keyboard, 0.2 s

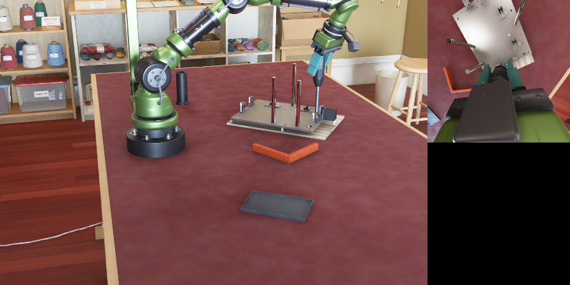R 306 430 1670, -28 92 26, 69 0 73, 37. Camera 617, 0 37 93, 100 1 0

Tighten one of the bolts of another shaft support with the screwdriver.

> d1 r3 e2 x16
